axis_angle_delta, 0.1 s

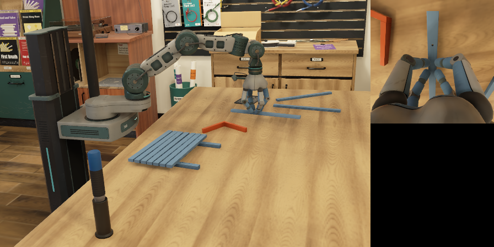R 706 194 816, 0 0 -100, 82 57 0, 21, tips 0 -20 157, 21 0 156, 0 21 157, -20 0 156. Base. Camera 994 -1667 1400, -30 90 -32, 95 30 -5

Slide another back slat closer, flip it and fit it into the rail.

position: -1.6 1.6 1.4; rotation: -0.01 0.01 -1.00 0.5; gripper: 0.7; thumb: 0.0 1.1 -0.5; index: -1.4 0.0 -0.7; middle: 0.0 -1.6 -0.8; ring: 1.5 0.0 -0.8
